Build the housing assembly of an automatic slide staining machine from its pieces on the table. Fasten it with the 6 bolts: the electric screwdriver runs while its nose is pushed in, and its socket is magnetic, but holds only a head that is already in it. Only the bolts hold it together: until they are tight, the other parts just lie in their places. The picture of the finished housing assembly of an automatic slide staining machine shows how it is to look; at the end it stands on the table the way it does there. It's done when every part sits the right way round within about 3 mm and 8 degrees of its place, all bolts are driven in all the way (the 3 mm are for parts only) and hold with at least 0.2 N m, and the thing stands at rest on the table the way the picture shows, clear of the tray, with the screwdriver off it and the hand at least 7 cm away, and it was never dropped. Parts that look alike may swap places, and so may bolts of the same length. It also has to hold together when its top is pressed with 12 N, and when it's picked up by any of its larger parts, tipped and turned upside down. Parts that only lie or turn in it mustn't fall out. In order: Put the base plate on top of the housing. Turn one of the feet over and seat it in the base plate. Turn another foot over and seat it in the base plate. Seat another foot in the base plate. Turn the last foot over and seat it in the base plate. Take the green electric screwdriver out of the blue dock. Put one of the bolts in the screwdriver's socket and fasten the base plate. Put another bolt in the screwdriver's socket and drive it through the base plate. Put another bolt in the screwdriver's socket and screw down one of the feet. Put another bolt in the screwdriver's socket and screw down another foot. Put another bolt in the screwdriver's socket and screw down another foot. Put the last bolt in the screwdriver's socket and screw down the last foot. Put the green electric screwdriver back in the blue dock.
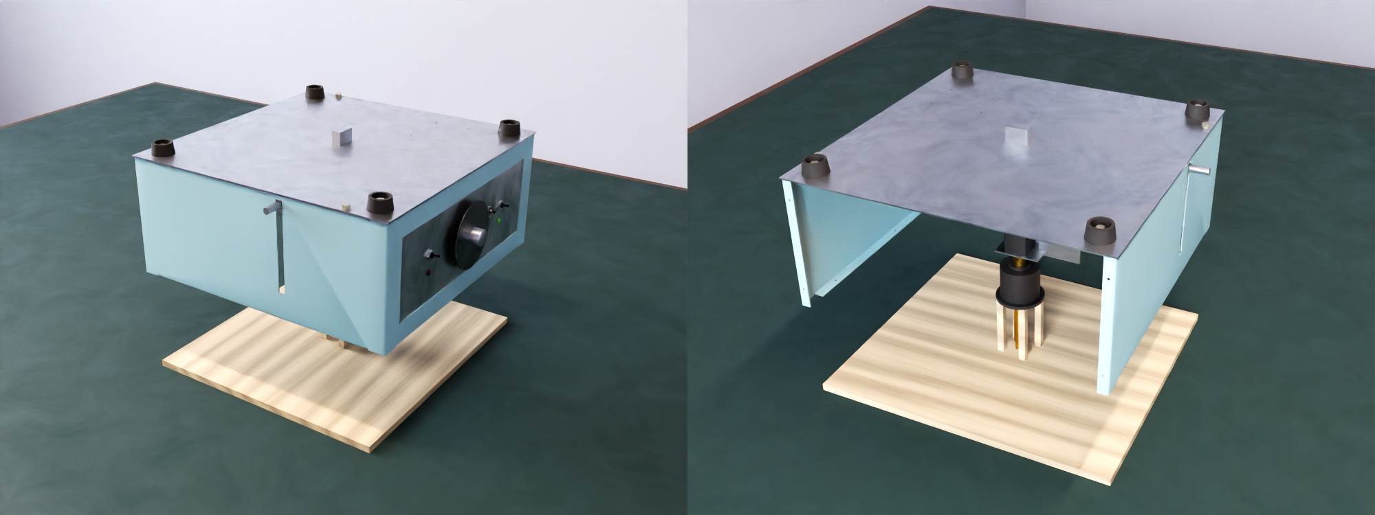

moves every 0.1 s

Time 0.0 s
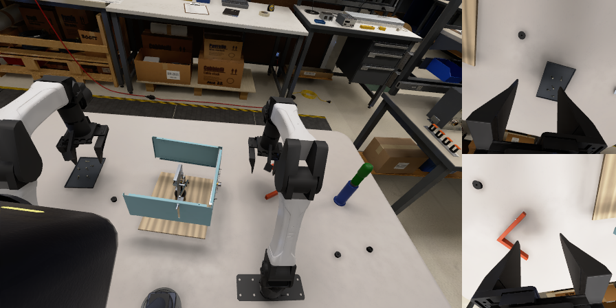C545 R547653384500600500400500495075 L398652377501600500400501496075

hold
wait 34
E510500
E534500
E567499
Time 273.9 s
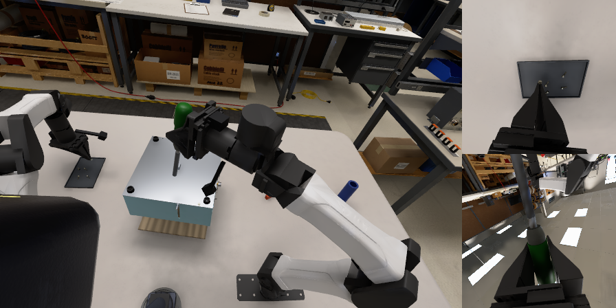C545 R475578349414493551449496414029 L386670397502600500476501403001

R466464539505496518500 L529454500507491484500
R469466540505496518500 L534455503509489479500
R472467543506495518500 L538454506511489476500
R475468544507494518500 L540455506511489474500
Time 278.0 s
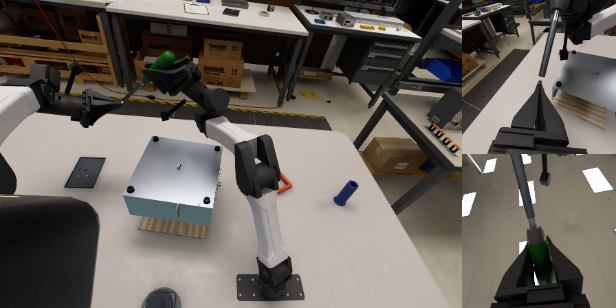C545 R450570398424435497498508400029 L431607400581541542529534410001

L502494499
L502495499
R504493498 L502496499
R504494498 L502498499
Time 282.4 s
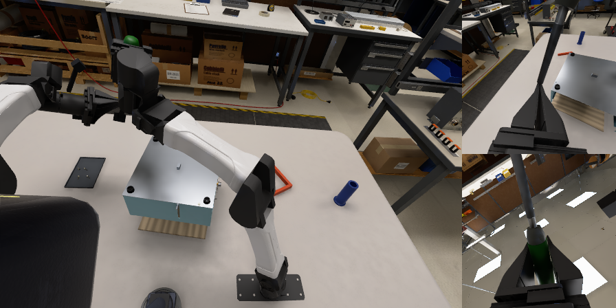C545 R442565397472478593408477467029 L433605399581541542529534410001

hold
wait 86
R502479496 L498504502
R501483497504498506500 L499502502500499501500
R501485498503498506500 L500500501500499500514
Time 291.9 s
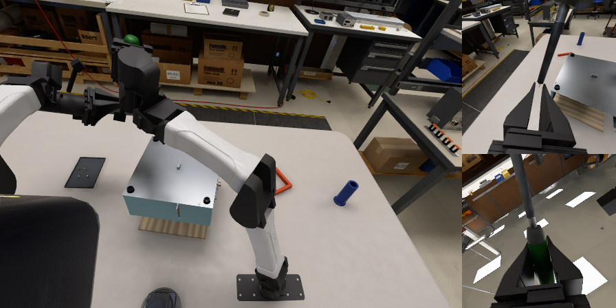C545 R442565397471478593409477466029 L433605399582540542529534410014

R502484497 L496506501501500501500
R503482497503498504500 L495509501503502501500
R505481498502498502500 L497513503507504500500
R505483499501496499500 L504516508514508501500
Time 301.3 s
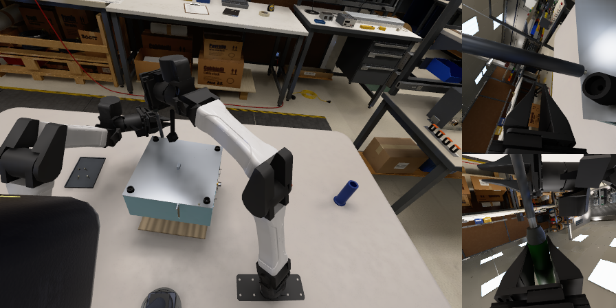C545 R448598405433524570429506430029 L463632419585509553502598481014

hold
hold
hold
hold
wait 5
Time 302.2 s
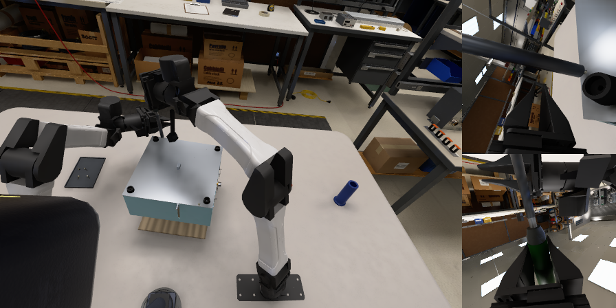C545 R448598405433524570429506430029 L463632419585509553502598481014

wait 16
R498489502 L499500500
R498489500505500503500 L496501499502500503500
R498490497507500503500 L491504497503501506500
R494493493510500498500 L482506494506501510500
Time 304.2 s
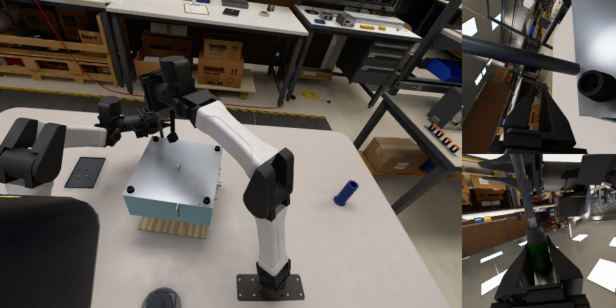C545 R448597404433522571429507430029 L462632418584511552498598483014

R489495488514500493500 L473509491508502514500
R491495483518500494500 L469511486510503516500
R498494480519500500500 L468512483510505517500
R507493481518499508500 L468512481510505517500
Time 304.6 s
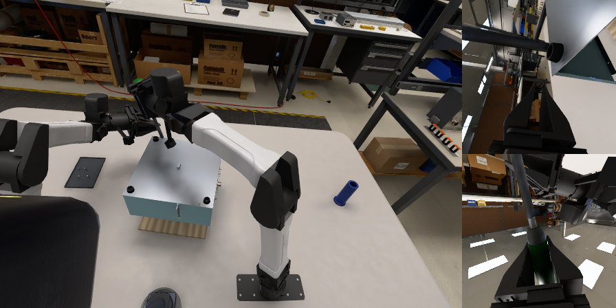C545 R446597399434516574430523432029 L453636414583520552481598492014

R515492485514498515500 L468511480510506517500
R520491493507498519500 L469511480511506517500
R521492502500497519500 L470512480511507517500
R516494512492497516500 L472513480512507517500
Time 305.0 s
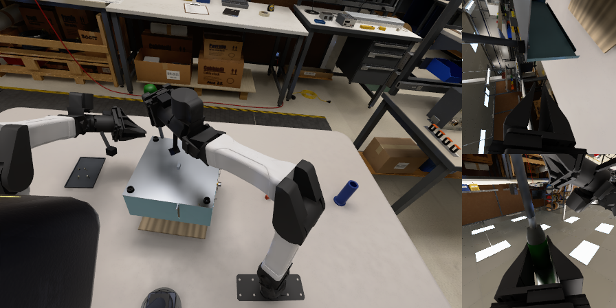C545 R453596395432494573427516433029 L440641406580534549457590509014

R509495518487498511500 L474514480511508517500
R499496522484499504500 L475515480511508517500
R492497521485499497500 L477515482510508516500
R489496511494500493500 L482513486509507513500
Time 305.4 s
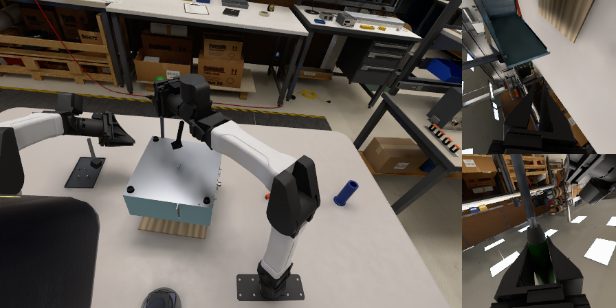C545 R454596401431504572428500431029 L432645399577544546442578523014

R488495500503500493500 L486511489507506511500
R489494494509500493500 L489509491505505509500
R490494492510500494500 L489508492505505509500
R497493493509501500500 L486511490506507511500
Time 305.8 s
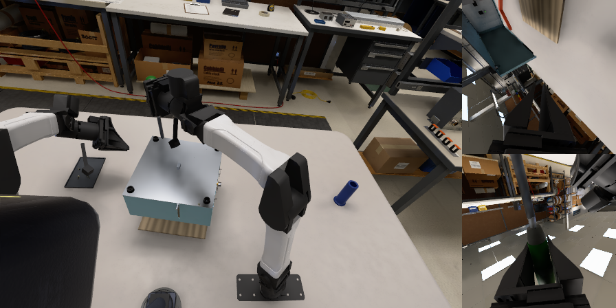C545 R450596400431510572429511431029 L427650394574551544433566535014

R505494496506500507500 L483514488507509514500
R506496500501499508500 L482515488508511516500
R504501504497499506500 L482514488508512516500
R502506504495500502500 L482514489508513516500
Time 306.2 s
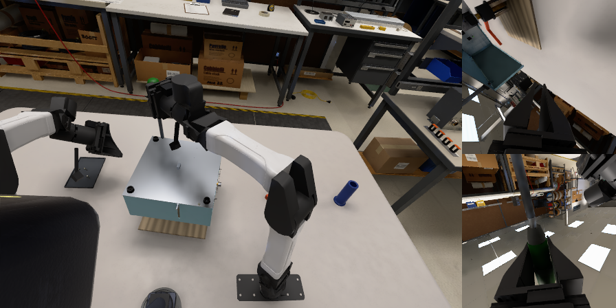C545 R452596400431505572428508431029 L421655390568561540428548550014

R501513501495500499500 L482514490507513516500
R502524498493500495500 L482513491507513516500
R504536497490499491500 L483512492506514516500
R506546494486499488500 L484512493505514516500
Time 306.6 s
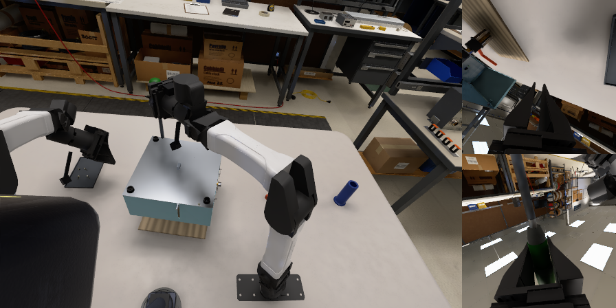C545 R453598400431507572428506431029 L414660386561572533430529565014

R508555492483500486500 L483512493505514515500
R509556491483500485500 L484512493504515515500
L484512494504516514500
R508553491 L484511496503516514500
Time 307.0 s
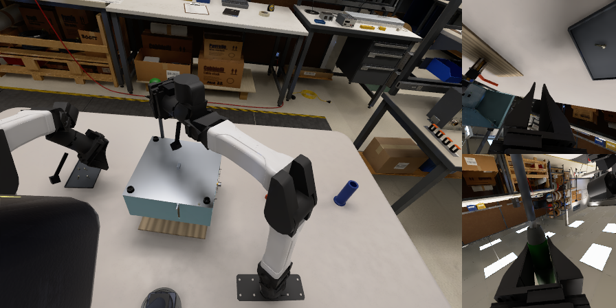C545 R453599400431508572429506430029 L409664383553580527438514577014

L485510497503516514500
R508553491 L485510498502516514500
L485510498502517514500
L485509499502517513500
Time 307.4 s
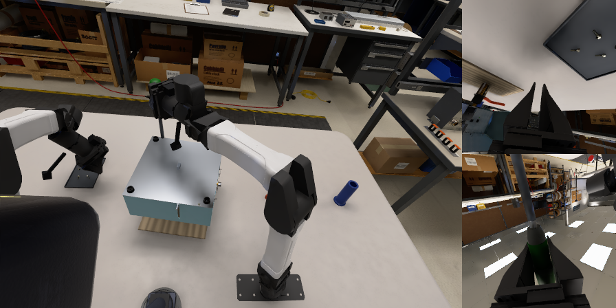C545 R452599400431508572429506430029 L403668382541589518457501590014

L486508500501517513500
L486508500501517513500
R508553491 L487507500500517513500
L487506501500518513500
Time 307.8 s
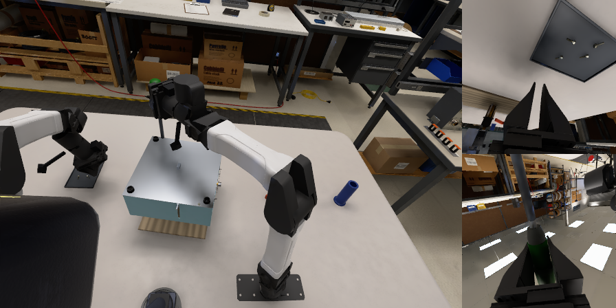C545 R452599400431508572429506430029 L398671382530595512475495597014

L488506502499518513500
L488506503499517512500
L488505503499517512500
L489504504499518512500
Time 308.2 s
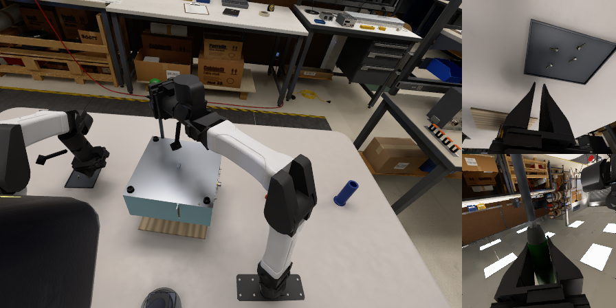C545 R452599400431508572429506430029 L394673382517598505499495600014

R509553492 L490504505498518512500
L491504505498517512500
L492504505498516511500
L494503504498512508500
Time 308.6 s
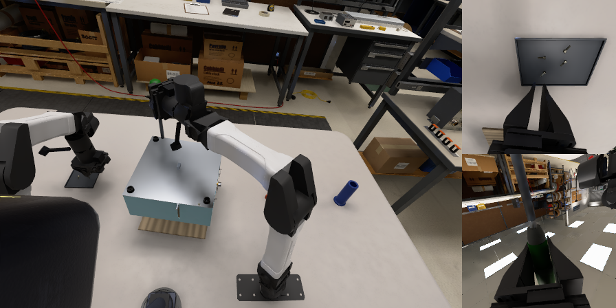C545 R452599400431508572429506430029 L390675384500600500524500597014

R509553491 L495502503498509505500
L497501502499505503500
R508553491
hold
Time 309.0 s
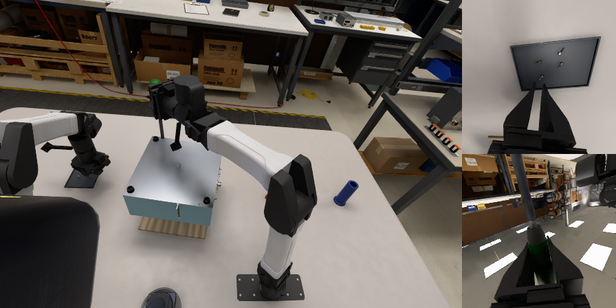C545 R452600400431508572429506430029 L388675385496600498531503595014

hold
R509553491
hold
hold
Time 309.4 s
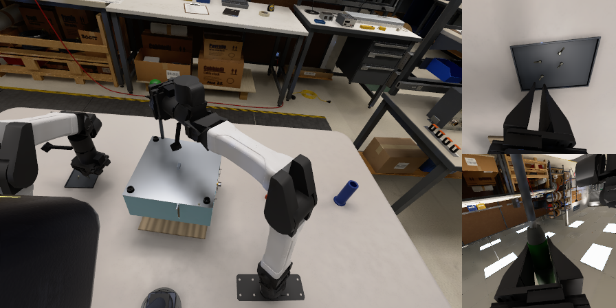C545 R452600400431508572429506430029 L388675385496600498531503595014

hold
hold
R509553491
hold
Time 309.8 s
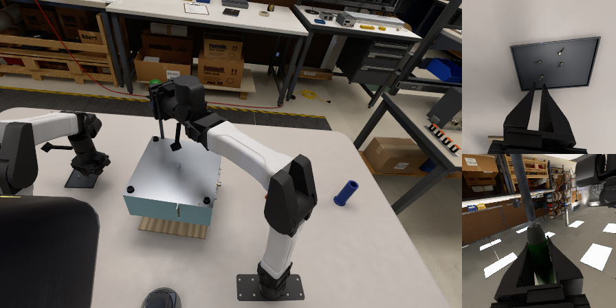C545 R452600400431508572429506430029 L388675385496600498531503595014

R508554491
hold
R509553492
hold
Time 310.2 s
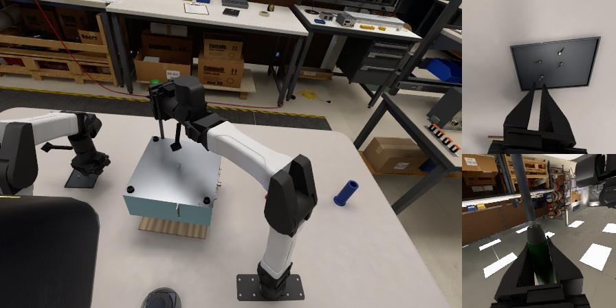C545 R452600400430508571429506430029 L388675385496600498531503595014

R509552491
hold
R509550492485501486500
R506539495488501490500
R504525498492501493500
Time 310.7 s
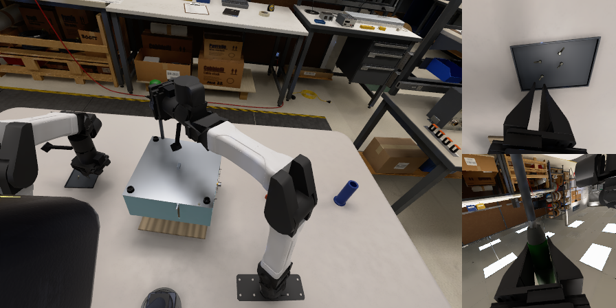C545 R452599400430507571429506430029 L388675385496600498531503595014

R501512500496501497500
R501502502499501500500
R500501502500501500500
R499501501
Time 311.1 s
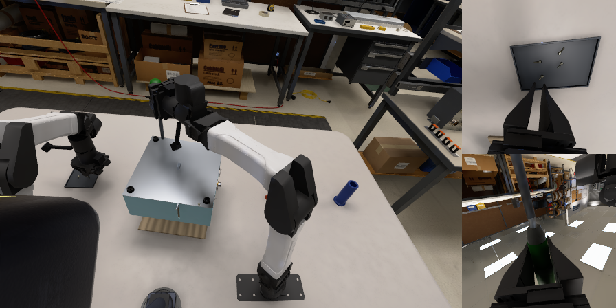C545 R452598400431506572429506430029 L388675385496600498531503595014

hold
R500503502
hold
hold
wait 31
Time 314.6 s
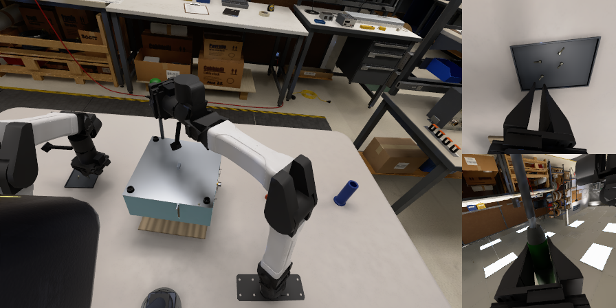C545 R452598400431506572428506430029 L388675385496600498531503595014

hold
hold
hold
hold
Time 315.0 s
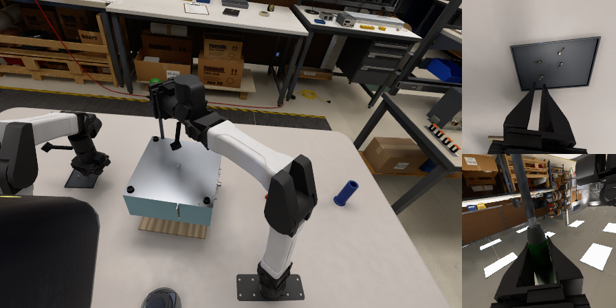C545 R452598400431506572428506430029 L388675385496600498531503595014

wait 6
R499502502
R499492502502501503500 L500503500500501500500
R500481502505501505500 L500506500500503500500
R500476502506500505500 L501509501500505500500
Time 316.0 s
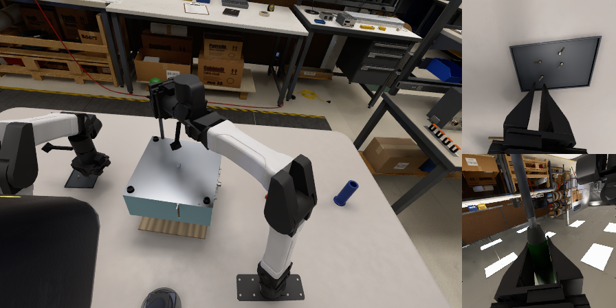C545 R452597400431506572428506431029 L388676384496600498533503594014

R499472502 L501512501500506500500
R499468501 L500512501500505500500
R500464500 L500511501
R499465500505500505500 L500508501
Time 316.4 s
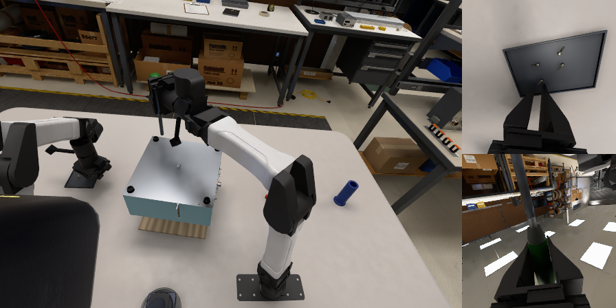C545 R453593401431505572428506431029 L389680385496600498538503592014

R500466501 L500505500
R499469500 L500503500
R499474500
R499479501
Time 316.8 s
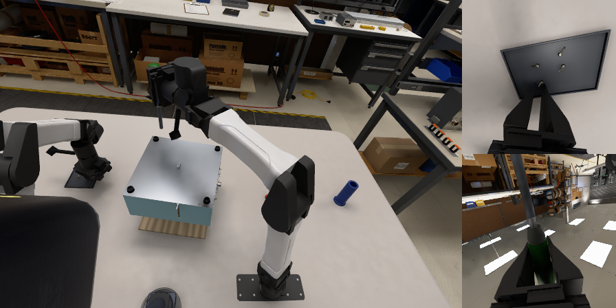C545 R453586400431504572428506431029 L389681385496600499538503592014

hold
hold
L500501500500501500486
hold
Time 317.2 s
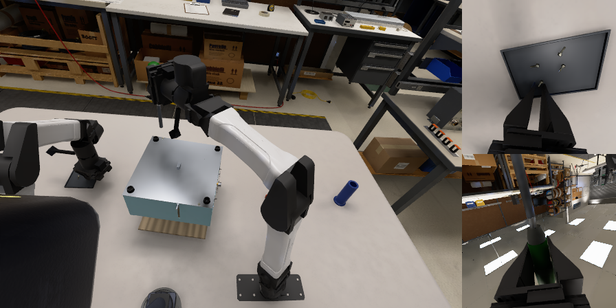C545 R453585400431504572428506431029 L389681385496600498538503592008

hold
hold
hold
hold
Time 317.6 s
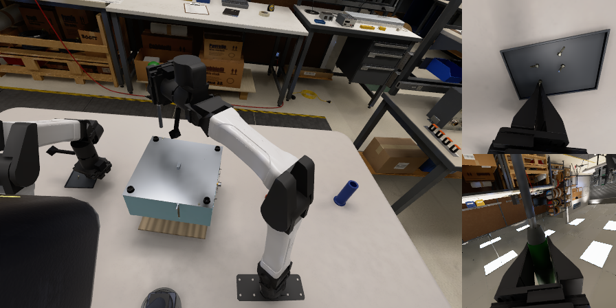C545 R453585400431504572428506431029 L389681385496600499539503592001

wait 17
R499485501
R498483502504499506500 L500498500
R495480503505497509500 L501493500500500500500
R491475504507494513500 L502486501501497499500
R490471506508492517500 L504480502502493497500
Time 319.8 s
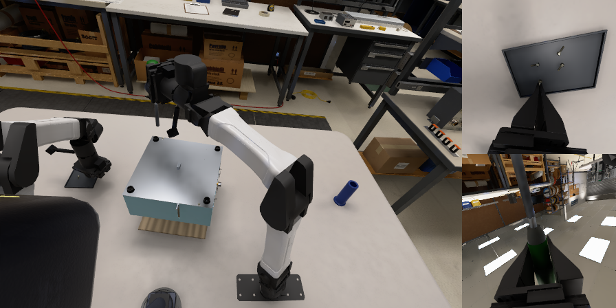C545 R451584401428500570430502428029 L389679385496600499538503593001

R489468507509491519500 L507480503503485493500
R490466507510489520500 L510482503504478490500
R492466505511488520500 L512486501504472488500
R495466503511487520500 L512489500503469487500
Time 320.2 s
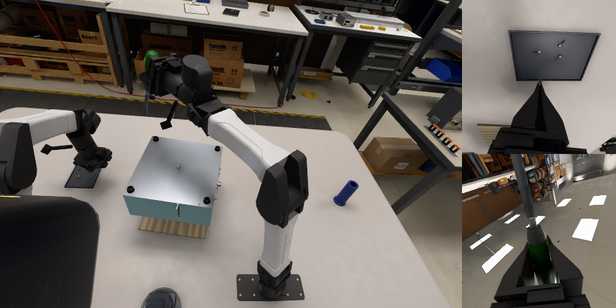C545 R447577404422481559441493420029 L392672386506600505513495599001

R497467500511487519500 L513491499501467486500
R499469498512487518500 L514492499500468486500
R501472496512487516500 L515492498499468486500
R503474494512486516500 L516492498498468485500
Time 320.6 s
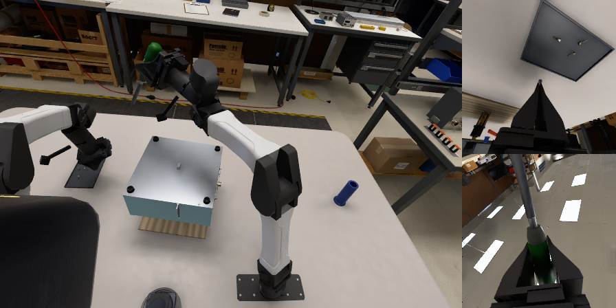C545 R445570405419460543457490410029 L397669386521597512470495595001

R505477492512486515500 L517492499497468485500
R507480491513486514500 L517491500495468484500
R509485489514485513500 L518490500494469484500
R510490488514485512500 L519488500494470484500
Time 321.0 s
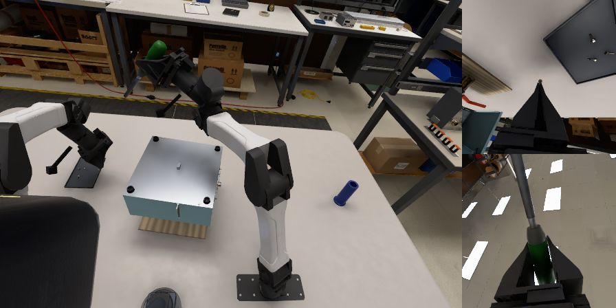C545 R446567403420447526473494404029 L402667386532593518438506578001

R511496487514485511500 L520486500492470483500
R512499487513487509500 L520484501491470482500
R511501487510490507500 L520483502490470482500
R510499490508493506500 L520482503490471482500
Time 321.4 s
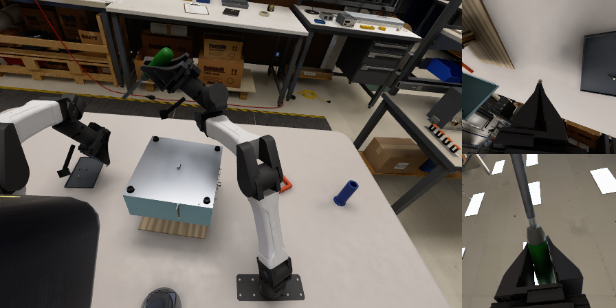C545 R449570399423436501494506400029 L411661386546585525416532543001

R507496493 L519480504489473482500
L519478505488474481500
L518476506486474480500
L518474507485474480500
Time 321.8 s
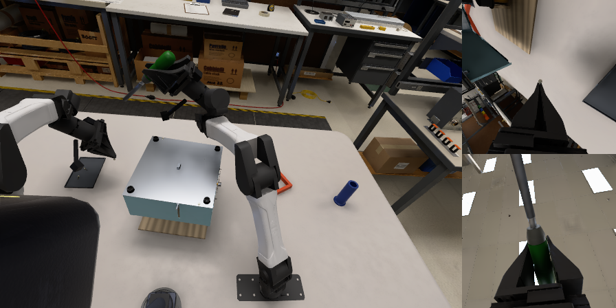C545 R450570398424435496497509400029 L418653388556577531418557506001

L517472507484475480500
L515472507484476480500
L513471508483477479500
L512469509482478479500
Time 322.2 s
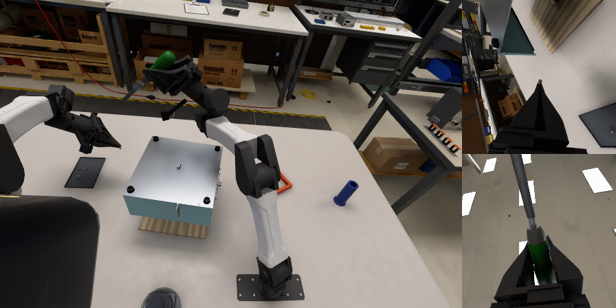C545 R450570398424435496497509400029 L423643391565567536440574469001

L510468509481480479500
L508467509481480479500
L506467508480481479500
L505467508479482478500
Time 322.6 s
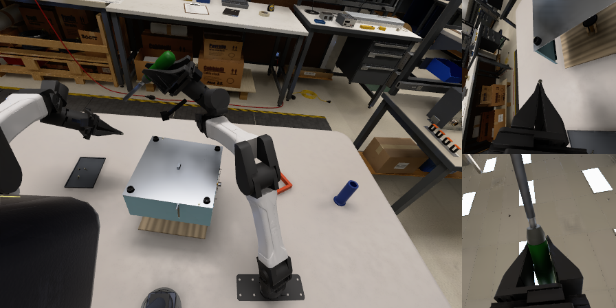C545 R450570398424435496497509400029 L426631395573557539474575440001

L504466508477483478500
L503465509477484479500
L503464508476485480500
L504464507477486481500
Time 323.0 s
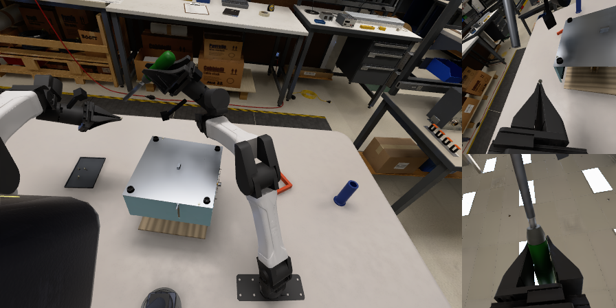C545 R450570398424435496497509400029 L428619398579546540509557418001

L506468505480488485500
L506473503484490489500
L506481500490494493500
L505488499
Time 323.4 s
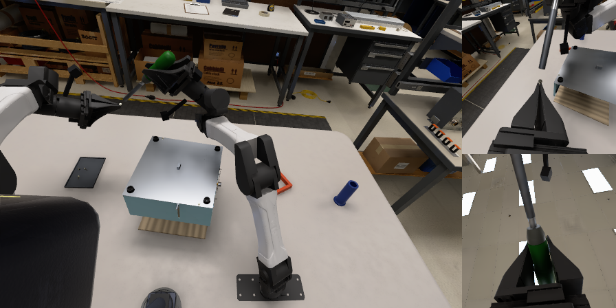C545 R450570398424435496497509400029 L430609399581542542528535411001

hold
hold
L501498500
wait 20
L502497500
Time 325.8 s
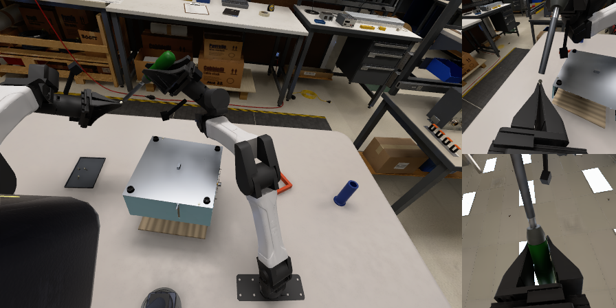C545 R450570398424435496497509400029 L430608399581542542529534410001

L504496501
L504496501
L504495501
L504495500
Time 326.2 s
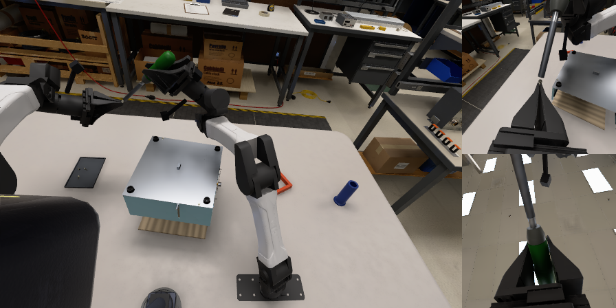C545 R450570398424435496497509400029 L432606400581541542529534410001

L503495500
R503494498501500502500 L502497500
R503495499 L503498500
L503499500501501499500
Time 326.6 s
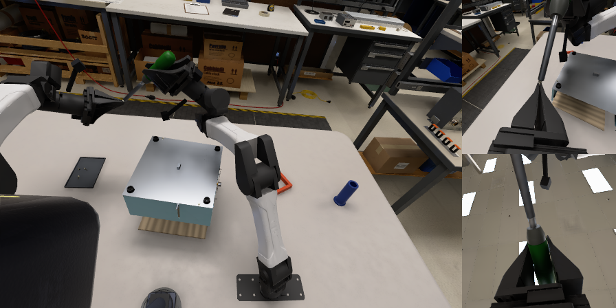C545 R450570398424435496498509400029 L432606400581542542529534410001

L503499500
L503499499
L503500498
hold
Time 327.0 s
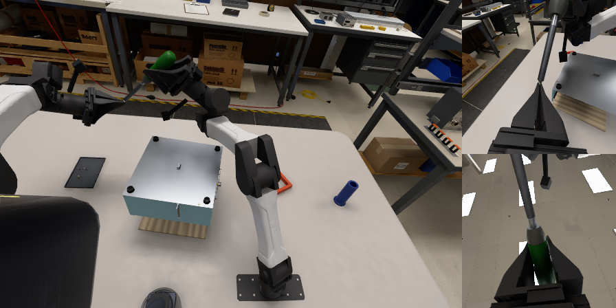C545 R450570398424436496498509400029 L433606400581541542529535411001

L502499500
R502494499 L502498502
L502497503
R499494498501502500500 L502497501
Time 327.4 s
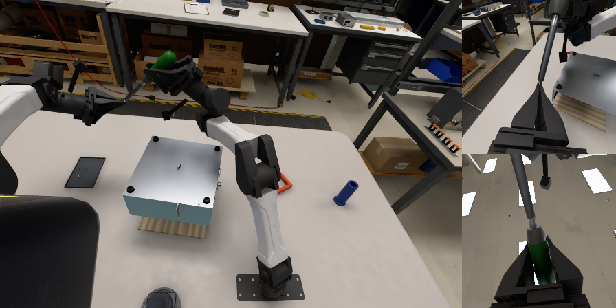C545 R450570398424435496498509400029 L433606401581541542529534410001

R495493497502502496500 L502497498501501499500
R489492495503503491500 L503496496502502498500
R484491494503505487500 L504495494
R482491493503507484500 L504492494502502497500
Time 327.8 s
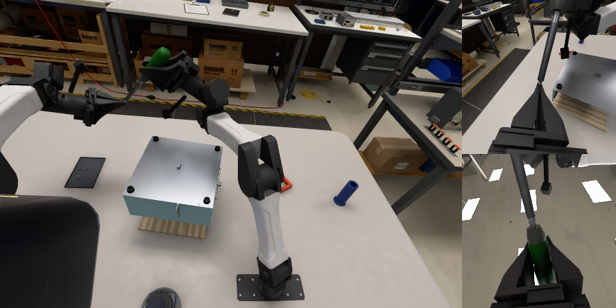C545 R447569397417445497496512401029 L434606400581541542529534411001

R481492494503508484500 L503490495503503497500
R481495496502509484500 L503489496503504497500
R480497497501511484500 L504488496503504496500
R483500499498515487500
